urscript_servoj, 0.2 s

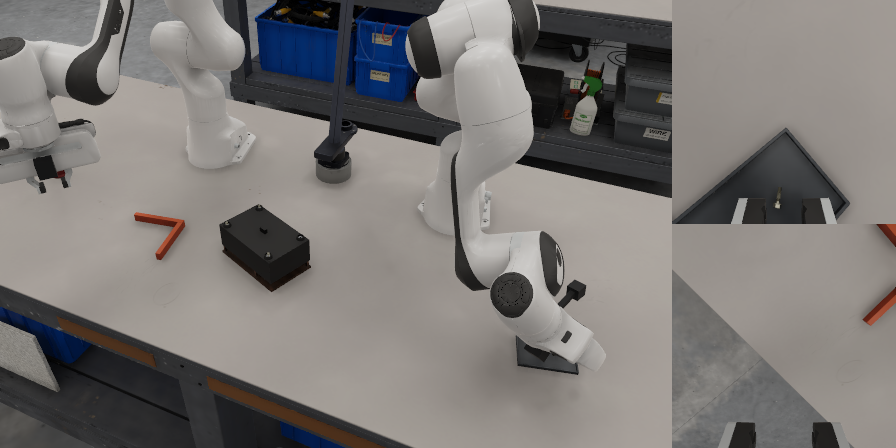R joints 5 6 -3 122 0 53 -47, 615 -336 1019, 0 0 -100, -76 65 0, 33. L joints 7 33 -36 132 -24 42 -31, 410 659 806, -51 37 -78, 45 88 12, 20. Camera 1274 568 1697, -71 -31 -63, -41 91 1
servoj([0.0902, 0.1099, -0.0441, 2.1261, 0.0035, 0.9214, -0.8255]) # right
rq_move(151) # right
servoj([0.1200, 0.5738, -0.6246, 2.3045, -0.4214, 0.7334, -0.5424]) # left
rq_move(190) # left

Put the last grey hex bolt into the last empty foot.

servoj([0.1529, 0.6251, -0.6245, 2.2679, -0.4608, 0.7948, -0.6398]) # left
rq_move(206) # left
